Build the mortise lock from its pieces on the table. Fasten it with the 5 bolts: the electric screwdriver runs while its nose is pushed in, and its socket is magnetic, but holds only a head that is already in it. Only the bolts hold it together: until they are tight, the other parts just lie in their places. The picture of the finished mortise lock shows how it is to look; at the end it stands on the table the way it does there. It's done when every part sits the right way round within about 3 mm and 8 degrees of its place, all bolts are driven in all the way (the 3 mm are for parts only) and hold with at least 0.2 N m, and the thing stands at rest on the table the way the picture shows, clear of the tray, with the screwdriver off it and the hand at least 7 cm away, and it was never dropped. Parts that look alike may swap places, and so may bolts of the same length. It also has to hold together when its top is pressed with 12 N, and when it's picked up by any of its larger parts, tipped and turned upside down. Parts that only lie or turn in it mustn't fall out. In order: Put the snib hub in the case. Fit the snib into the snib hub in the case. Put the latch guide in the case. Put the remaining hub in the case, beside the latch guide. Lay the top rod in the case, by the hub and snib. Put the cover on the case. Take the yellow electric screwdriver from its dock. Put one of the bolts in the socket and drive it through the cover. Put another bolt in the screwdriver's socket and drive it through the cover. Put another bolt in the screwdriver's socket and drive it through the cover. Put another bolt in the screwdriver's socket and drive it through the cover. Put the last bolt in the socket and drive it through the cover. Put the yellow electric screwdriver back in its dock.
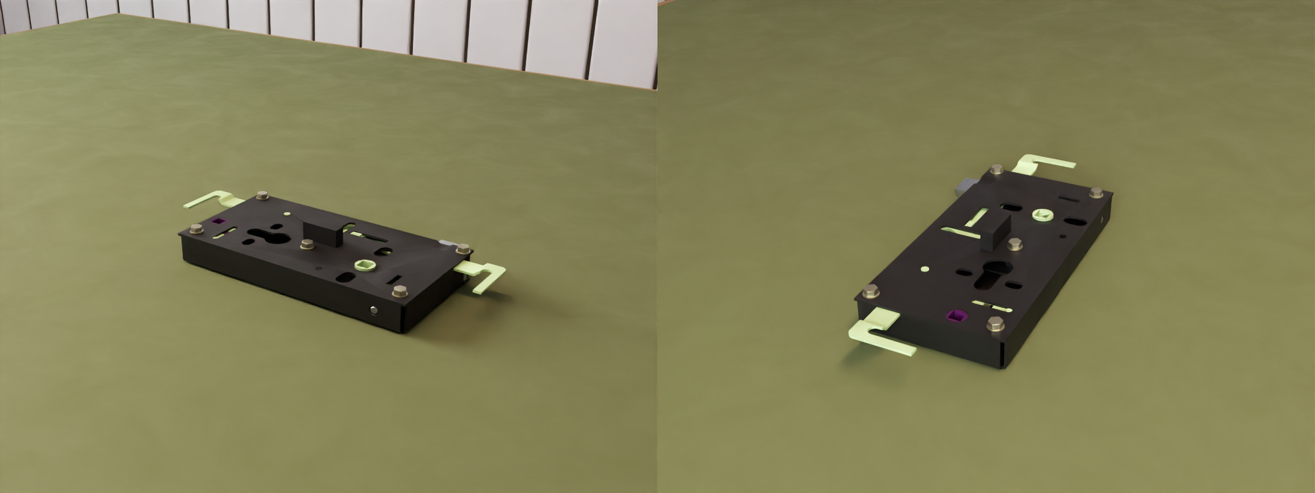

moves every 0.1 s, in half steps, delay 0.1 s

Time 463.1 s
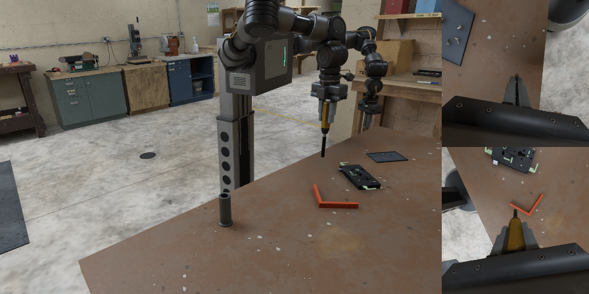C523 R580586493500600500558500418028e522499484 L678636610501600501467500594003e682531658

R489496500499502502500 L501502492
R499496504
L500500500
hold
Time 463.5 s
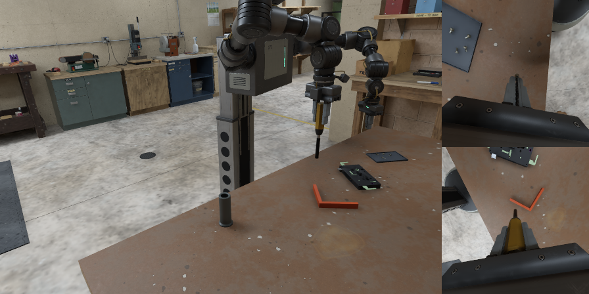C523 R578586493499600500557500417028e520499484 L678637608500600500468500595003e682531657

hold
hold
hold
hold
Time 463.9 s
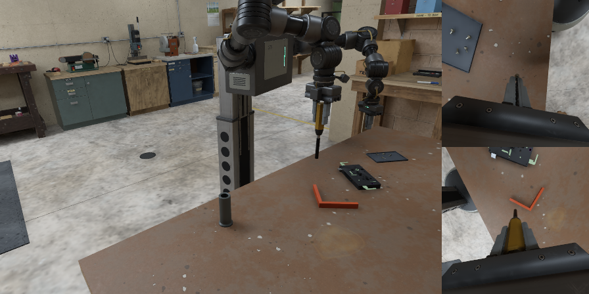C523 R578586492500600500556500417028e520499484 L678636607500600500468500595003e682531657

hold
hold
hold
hold
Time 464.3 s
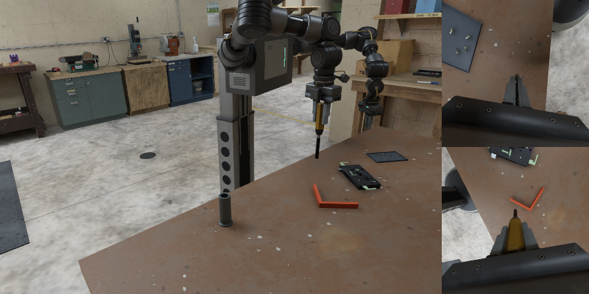C523 R578586492500600500556500417028e520499484 L678636607500600500468500595003e682531657

hold
hold
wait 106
L500494500
L500486500
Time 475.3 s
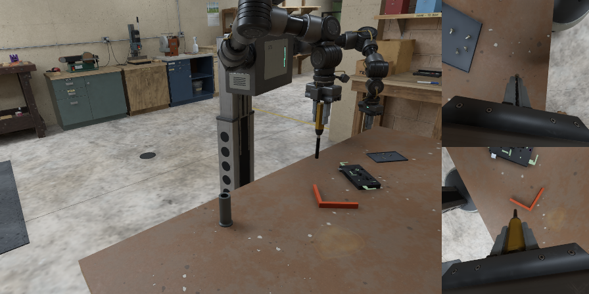C523 R578586492500600500557500417028e520499484 L678636607500600500468500595003e682531657

L498470499
L492458497497498503500
R501494503 L482458490491494507500
R504486508 L469468479481488512500
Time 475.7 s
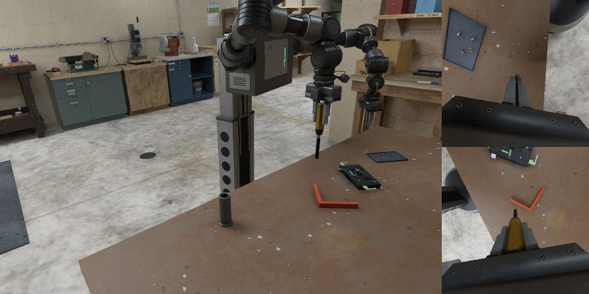C523 R578586492500600500556500417028e520499484 L677629606499600497467502594003e682527660

R514474520 L448482460467478522500
R525468537500502500500e526464522 L431492448457470531500
R541474559500504500500e545458529 L421494440452466540500
R552484576500508500500 L421496440451468542500
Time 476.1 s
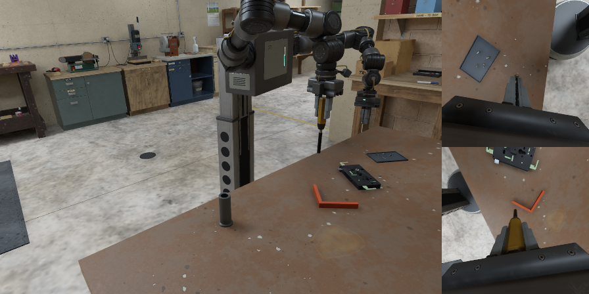C523 R583581499500600500555500417028e525493487 L664626596483594470448517584003e683533672

R560494587500510500500 L426496444455470543500
R563502590500510500500e583492536 L428494447459474545500
R565504591500510500500 L425492443457474548500e487578542
R565504593500510500500 L417490441456476552500
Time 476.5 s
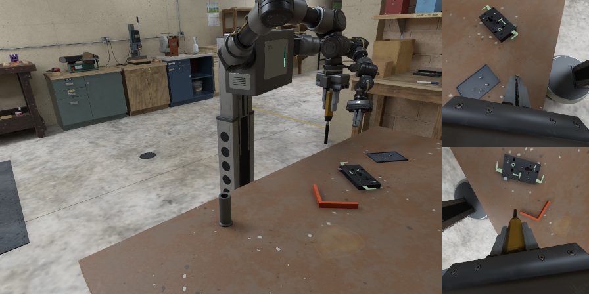C523 R595581517499600500549500413028e542491495 L649625585466572440427520566003e681548683

R564504595501510498500 L419488441456478557500
R564506595501510498500 L423490443459480555500
R566506594501510498500e583502559 L431494444465484549500
R566506594500510500500 L439500444473488539500
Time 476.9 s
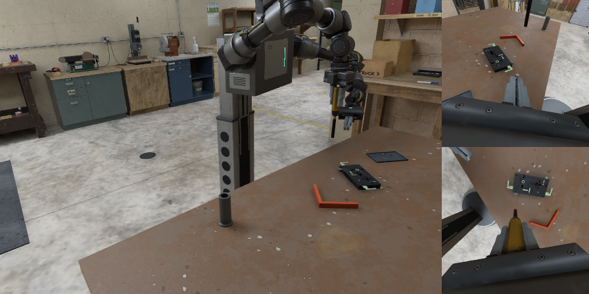C523 R609582536500600500543500410028e559492505 L634623573454538420414506551003e677567684

R564506595500510500500 L450508444483494524500
R561506592501510498500 L459512447492498512500
R556502581501508498500e559506568 L469512455
R545500565 L479510465
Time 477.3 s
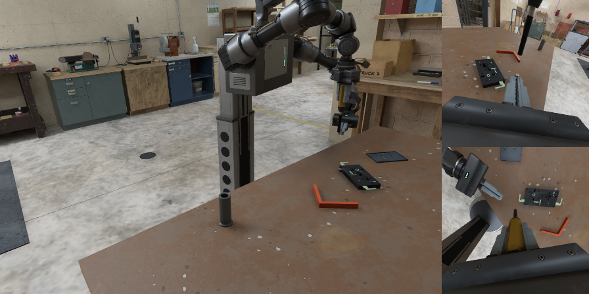C523 R621584554500600500537500407028e574494519 L625625563453526416413500549003e673577676

R528500542 L487506478
R513498522 L493504489
hold
R500498500
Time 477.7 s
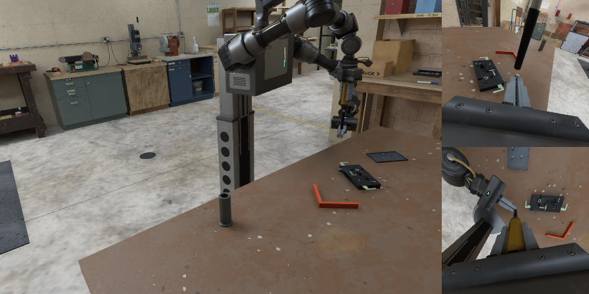C523 R625584560500600500536500407028e578494525 L624626560453527416413500549003e672579673

hold
R500498500500502500500
hold
hold
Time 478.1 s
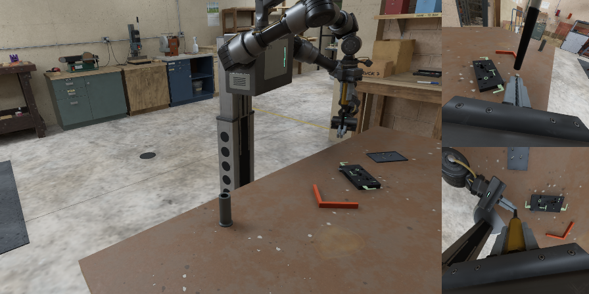C523 R625584560500600500536500407028e578494525 L624626560453527416413500549003e672579673

hold
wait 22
L500498500497500501500
L502492501
L506484500495500502500
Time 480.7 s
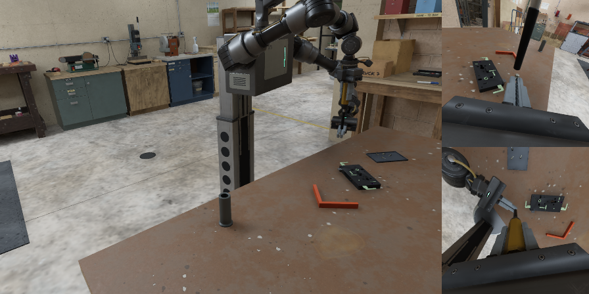C523 R625584560500600500536500407028e578494525 L624626560453526416413500549003e672579673

L508476501493500502500
L506478500e505490504
L502484501
L500492500
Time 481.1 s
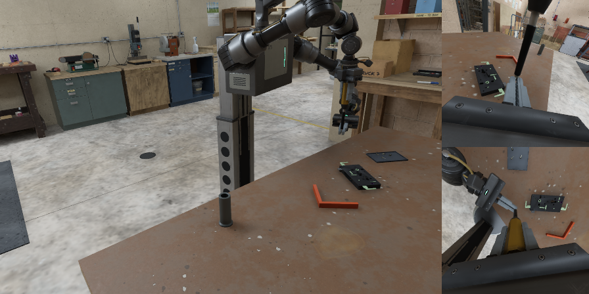C523 R625584560500600500536500407028e578494525 L625622560453523415413501549003e673577674

hold
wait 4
L500498500499500502500
L500496500
L500494500
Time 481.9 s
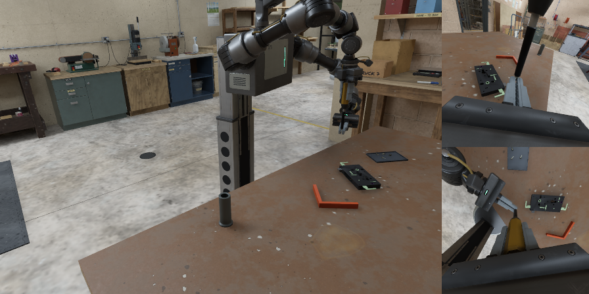C523 R625583560500600500536500407028e578494525 L625622560452523415413500549003e673577674

L500492500
L500490500
L500488500
hold
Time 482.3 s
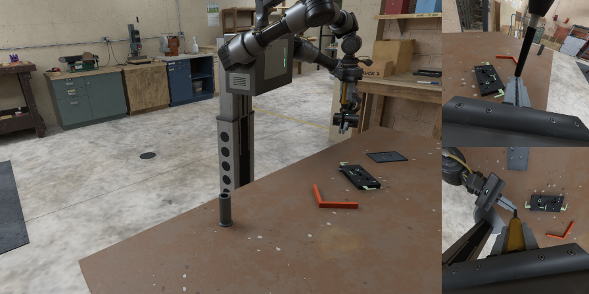C523 R625583560500600500536500407028e578494525 L625621560452523415413500549003e673576674

hold
hold
hold
L498498499
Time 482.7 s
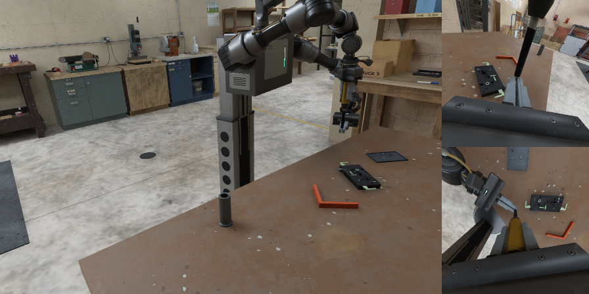C523 R625583560500600500536500407028e578494525 L625620560452523415413500549002e673576674

L498502499
L499504502
R499504502 L499504502
hold
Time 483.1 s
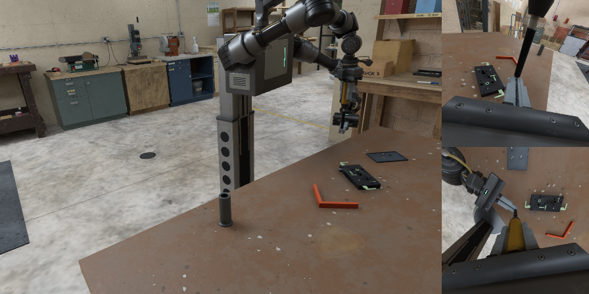C523 R625583560500600500536500407028e578494525 L625621560452523415413500549003e673577674

hold
hold
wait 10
L500502500
L498508499
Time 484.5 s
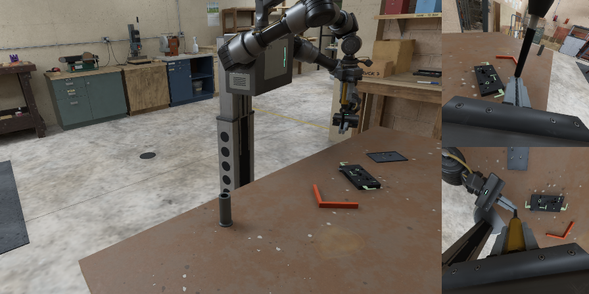C523 R625584560500600500536500407028e578494525 L625621560452522415413500549003e673577674

L494516500
L492522499
L492518499
L492512499
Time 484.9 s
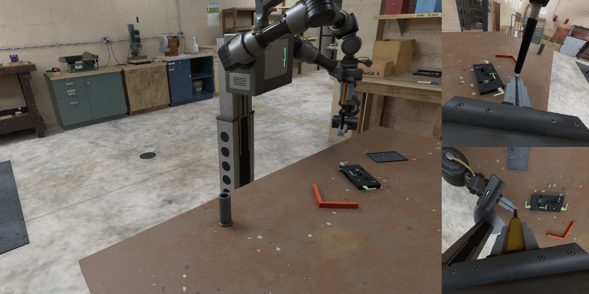C523 R625584560500600500536500407028e578494525 L624625560452522415413500549003e672580673

hold
L497502501
hold
hold
L500500500
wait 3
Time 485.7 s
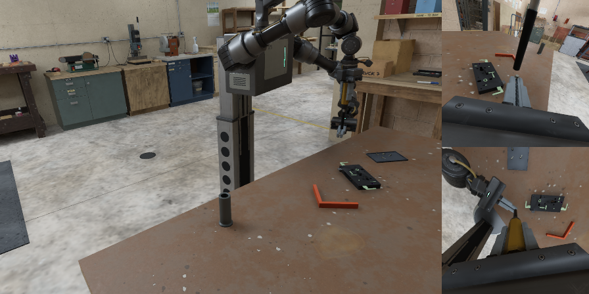C523 R625584560500600500536500407028e578494525 L623626560452522415413500549003e672580673

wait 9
L500498500
L502494501
L506486502
L509478503498500499500
L508478503
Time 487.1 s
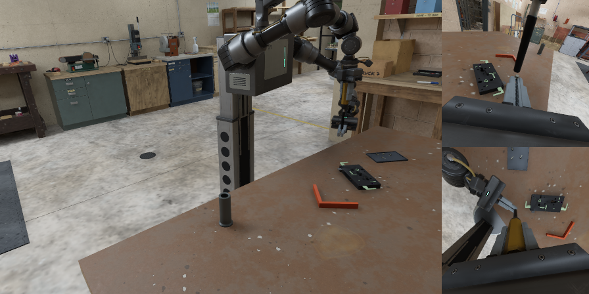C523 R625584560500600500536500407028e578494525 L625623560453522415413501549003e672579674

L504484501
L502490501
hold
hold
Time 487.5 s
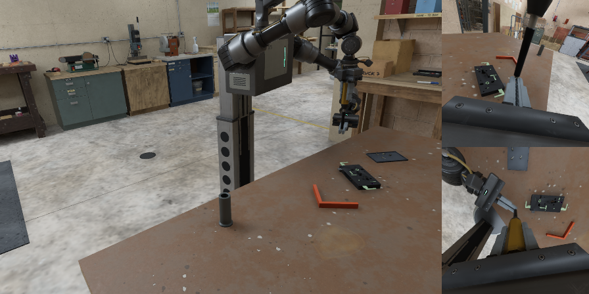C523 R625583560500600500536500407028e578494525 L625621560453522415413501549003e673578675

L500498500499500502500
hold
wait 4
L498500499
L498502499
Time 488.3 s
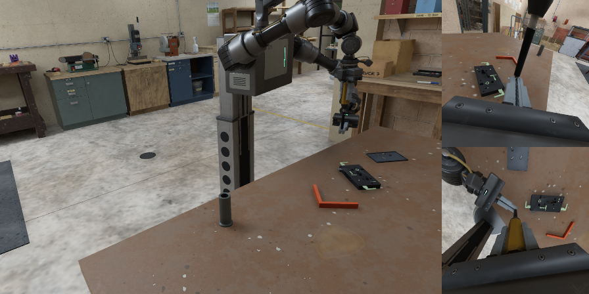C523 R625583560500600500536500407028e578494525 L625621560452522415413500549003e673578675

hold
L500498500
L500496500
hold
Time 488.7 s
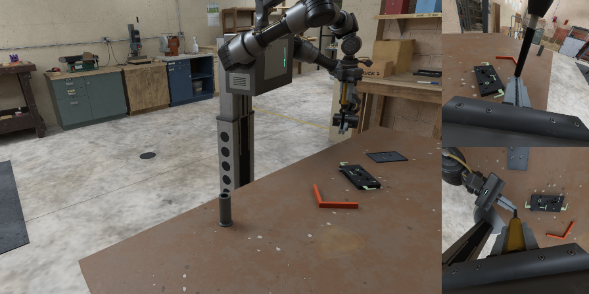C523 R625584560500600500536500407028e578494525 L625621560452522415413500549003e673578674

L500496500
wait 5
L498494499
L498492499
L498488499
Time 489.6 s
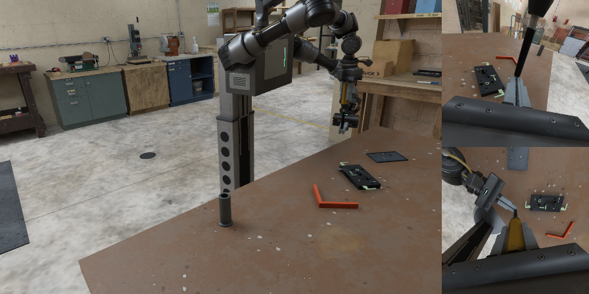C523 R625583560500600500536500407028e578494525 L625621560452522415413500549003e673577674

L501488498
hold
L498492499
hold
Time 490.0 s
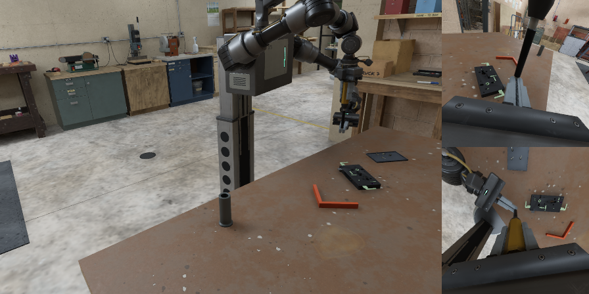C523 R625583560501600500535499407028e578494525 L625620560452522415413500549002e673577674

hold
L500500500
L500504500
L500504500
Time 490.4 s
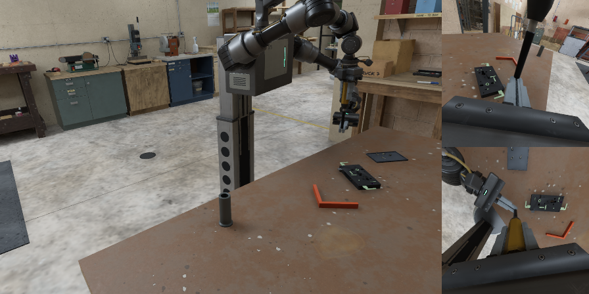C523 R625583560500600499535499406028e578494525 L625620560452522415413500549002e673577674

L499504502
L499504502
hold
hold
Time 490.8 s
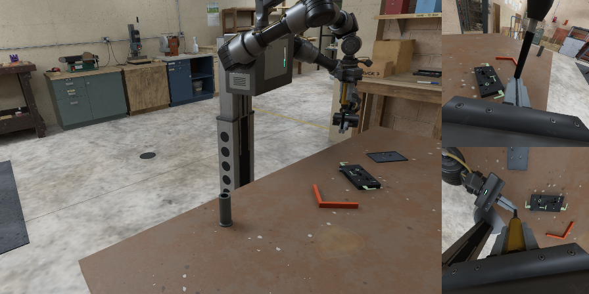C523 R625584560500600500536500407028e578494525 L625621560452521415413500549002e673578675

hold
hold
hold
hold
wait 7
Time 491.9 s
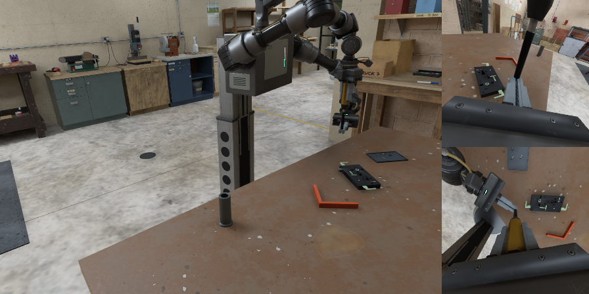C523 R625584560500600500536500407028e578494525 L625621560452521415413500549003e673578675

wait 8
L498500499500500500514
L498500499500500500513
hold
L500500500
hold
